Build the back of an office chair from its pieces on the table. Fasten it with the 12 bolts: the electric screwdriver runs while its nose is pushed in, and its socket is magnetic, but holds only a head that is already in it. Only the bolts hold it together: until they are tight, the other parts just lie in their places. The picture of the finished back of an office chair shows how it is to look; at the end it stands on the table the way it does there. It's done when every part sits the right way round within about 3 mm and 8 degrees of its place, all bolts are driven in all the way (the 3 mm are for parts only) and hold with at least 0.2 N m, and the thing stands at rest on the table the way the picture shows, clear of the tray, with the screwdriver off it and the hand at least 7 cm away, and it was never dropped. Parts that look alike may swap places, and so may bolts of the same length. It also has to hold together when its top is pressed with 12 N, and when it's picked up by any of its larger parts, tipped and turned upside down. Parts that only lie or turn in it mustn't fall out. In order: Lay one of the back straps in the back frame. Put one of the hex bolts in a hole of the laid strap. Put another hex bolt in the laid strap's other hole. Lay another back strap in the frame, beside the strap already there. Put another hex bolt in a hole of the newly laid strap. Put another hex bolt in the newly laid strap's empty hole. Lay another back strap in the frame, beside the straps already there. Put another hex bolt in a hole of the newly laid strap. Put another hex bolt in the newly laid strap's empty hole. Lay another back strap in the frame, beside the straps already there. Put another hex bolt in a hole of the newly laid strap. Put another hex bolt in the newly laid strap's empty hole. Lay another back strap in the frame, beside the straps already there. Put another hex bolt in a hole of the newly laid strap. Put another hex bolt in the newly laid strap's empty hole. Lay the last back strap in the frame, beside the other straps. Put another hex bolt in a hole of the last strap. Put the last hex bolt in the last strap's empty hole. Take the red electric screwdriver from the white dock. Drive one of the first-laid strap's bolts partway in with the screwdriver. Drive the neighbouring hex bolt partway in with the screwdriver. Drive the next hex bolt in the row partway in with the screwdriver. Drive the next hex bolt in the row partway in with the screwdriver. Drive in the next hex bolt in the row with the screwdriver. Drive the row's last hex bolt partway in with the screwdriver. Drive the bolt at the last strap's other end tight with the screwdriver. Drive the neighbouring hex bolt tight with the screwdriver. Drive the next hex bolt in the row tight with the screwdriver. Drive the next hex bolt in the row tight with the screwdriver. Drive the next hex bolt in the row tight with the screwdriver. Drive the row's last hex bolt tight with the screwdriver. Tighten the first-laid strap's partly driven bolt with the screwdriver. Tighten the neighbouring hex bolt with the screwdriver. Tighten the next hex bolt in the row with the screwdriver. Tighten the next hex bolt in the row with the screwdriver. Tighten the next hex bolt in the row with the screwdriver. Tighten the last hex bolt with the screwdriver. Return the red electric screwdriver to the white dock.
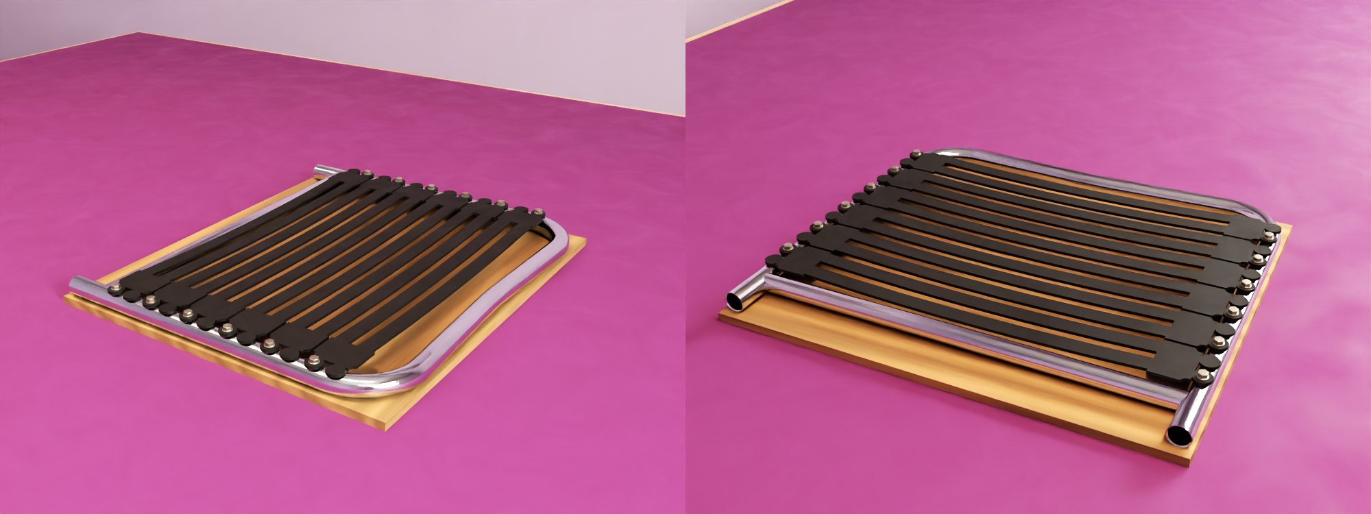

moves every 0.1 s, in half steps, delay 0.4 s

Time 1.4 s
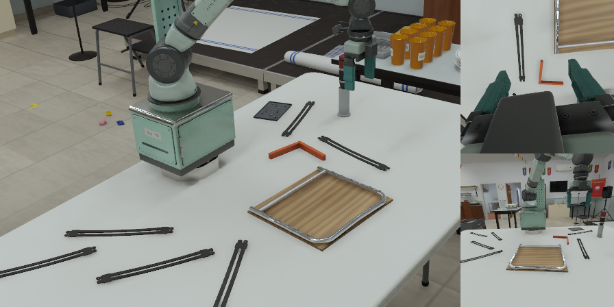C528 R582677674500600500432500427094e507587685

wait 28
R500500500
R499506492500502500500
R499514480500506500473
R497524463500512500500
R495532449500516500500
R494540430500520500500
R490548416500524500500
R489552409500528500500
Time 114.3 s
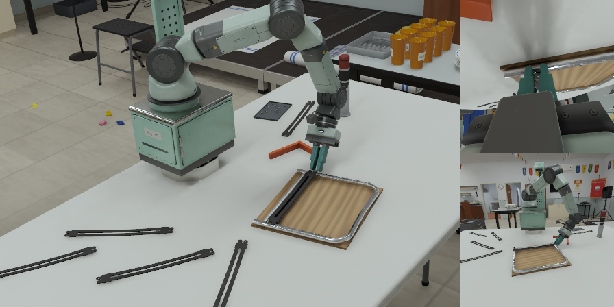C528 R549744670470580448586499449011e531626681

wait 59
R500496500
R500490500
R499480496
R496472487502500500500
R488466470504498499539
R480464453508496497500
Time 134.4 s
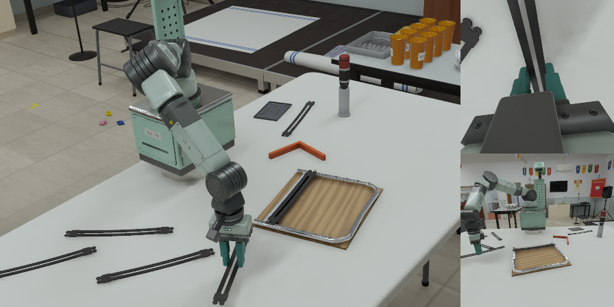C528 R485740562500600499596500473027e443628609

R565498584502506500500
R563500584500506500500
R564500586500508500500
R563498586500508500500
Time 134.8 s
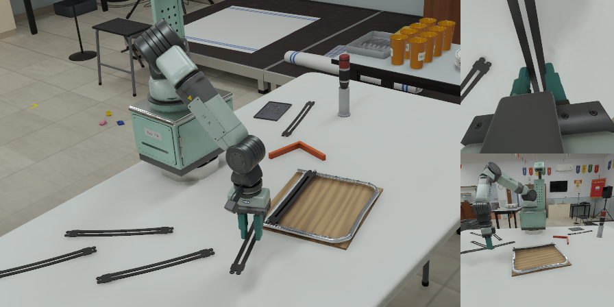C528 R498732577500600499595500468027e452616613

R561498585500508500500
R562498590500508500500e560482531
R560498591500506500500
R557496593502506500500
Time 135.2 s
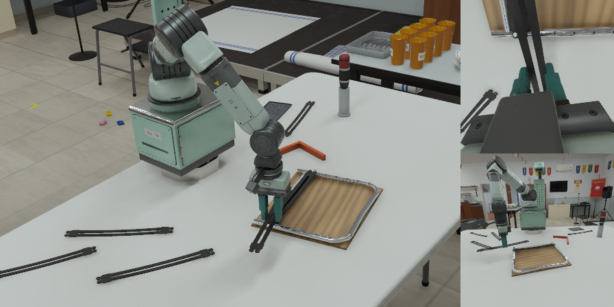C528 R513731597500600500593500463027e468609620

R555494595502508500500
R551490592500508500500
R551488592500508500500
R546488585500508500500
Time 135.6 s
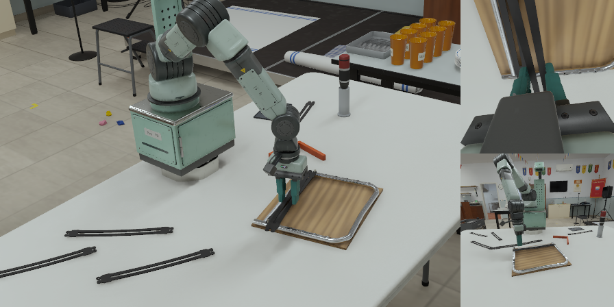C528 R524731613500600499591500458027e478606626

R540486574500506500500
R526490556502504500500
R517492537
R509496520500502498500
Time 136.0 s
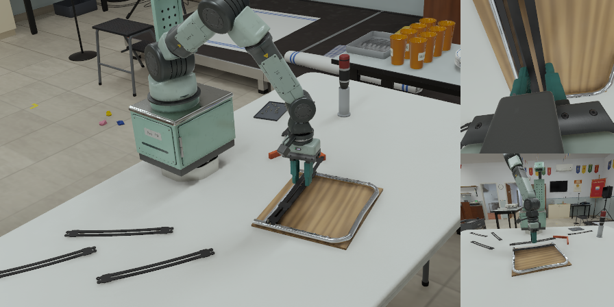C528 R535729633500600500588500453027e491602636

R505498509
R502500502500500500500
hold
hold
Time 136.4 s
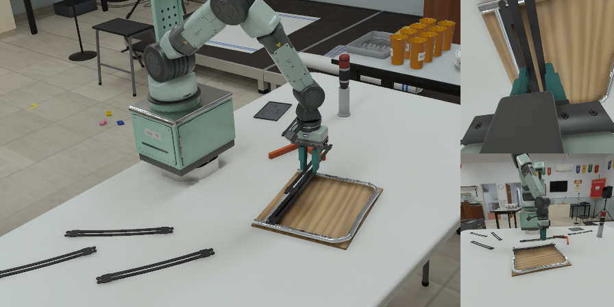C528 R542727646500600500587501450027e497600644

hold
hold
hold
hold
